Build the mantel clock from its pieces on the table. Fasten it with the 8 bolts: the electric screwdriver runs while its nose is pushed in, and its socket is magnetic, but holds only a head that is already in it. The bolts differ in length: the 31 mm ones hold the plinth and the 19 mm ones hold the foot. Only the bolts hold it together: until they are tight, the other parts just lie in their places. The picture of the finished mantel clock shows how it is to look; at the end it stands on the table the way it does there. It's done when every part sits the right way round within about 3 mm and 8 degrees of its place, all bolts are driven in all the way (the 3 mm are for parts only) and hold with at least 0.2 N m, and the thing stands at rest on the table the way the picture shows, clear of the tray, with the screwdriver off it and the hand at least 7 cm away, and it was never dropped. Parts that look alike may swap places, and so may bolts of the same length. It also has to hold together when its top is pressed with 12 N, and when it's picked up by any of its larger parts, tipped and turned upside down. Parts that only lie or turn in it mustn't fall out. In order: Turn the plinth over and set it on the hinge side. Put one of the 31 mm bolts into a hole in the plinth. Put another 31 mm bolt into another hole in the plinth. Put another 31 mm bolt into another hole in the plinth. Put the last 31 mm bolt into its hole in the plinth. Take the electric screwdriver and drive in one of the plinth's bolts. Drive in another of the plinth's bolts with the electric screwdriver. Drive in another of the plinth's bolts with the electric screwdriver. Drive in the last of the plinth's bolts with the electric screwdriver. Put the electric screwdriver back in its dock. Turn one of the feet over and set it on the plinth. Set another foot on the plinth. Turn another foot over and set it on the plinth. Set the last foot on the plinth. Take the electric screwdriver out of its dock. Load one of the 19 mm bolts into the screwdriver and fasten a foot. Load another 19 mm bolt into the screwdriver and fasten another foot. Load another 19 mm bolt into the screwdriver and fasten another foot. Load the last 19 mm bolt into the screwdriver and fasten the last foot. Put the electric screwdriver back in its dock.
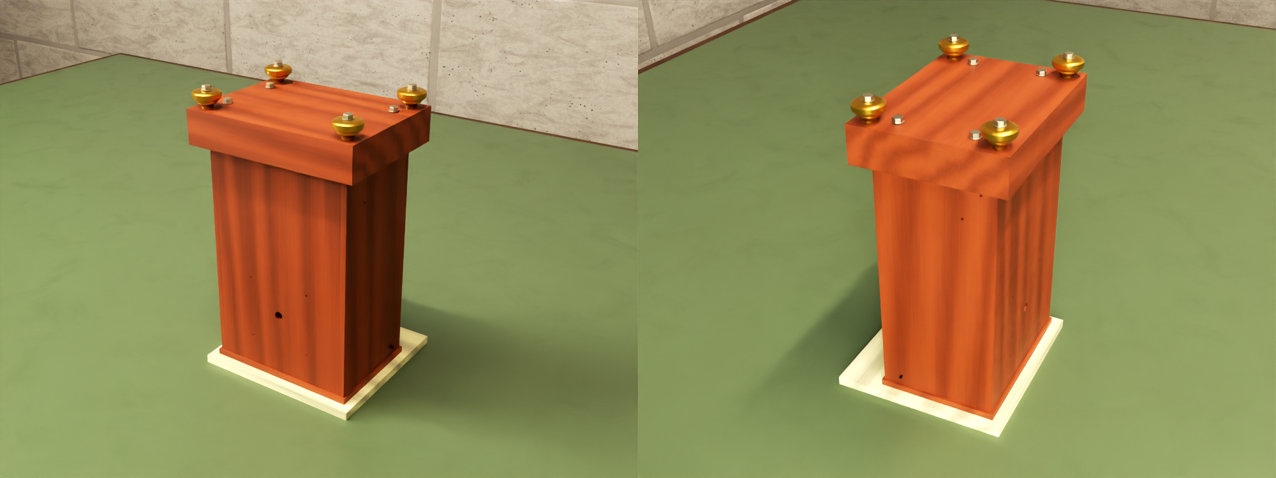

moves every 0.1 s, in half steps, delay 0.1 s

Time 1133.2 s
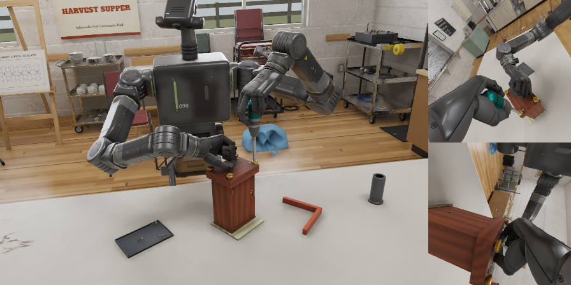C524 R512619466583550474530500595000t517537606i518557608m506543574r490540566l479539559e408618495 L525584470496600498582504557029t521474624i525432625m508427625r489456557l478459551e590587523

Lt493507500i499497501r500503505l500501504
Rt503500500 Lt496503500r500502507l500501505
L497498501498498499500t499502500i500497500m499499500l501501504
L499498502498496499500r500500504l501501504
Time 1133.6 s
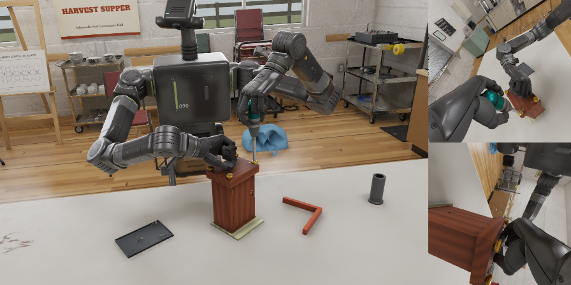C524 R512619466583550474530500595000t517537606i518557608m506543574r490540566l479539559e408618495 L525584470496600498582505557038t515480624i524428626m507427626r490460563l478460557e590587523

L502498501496494498500
L502498501496494500500l500500501
L502498501496496500500
Rt503501500
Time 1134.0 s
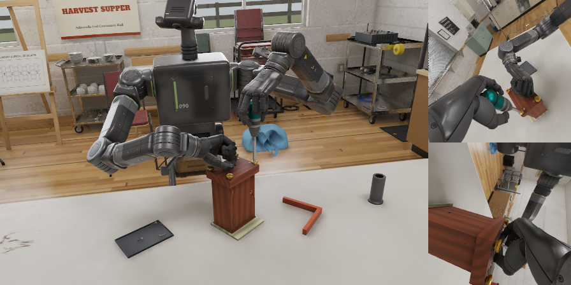C524 R512619466583550474530500595000t517537606i519556608m506543574r490540566l479539559e408618495 L526584470497600494580506560040t515480624i524426625m506426626r490459566l479461559e591587524

hold
hold
hold
hold
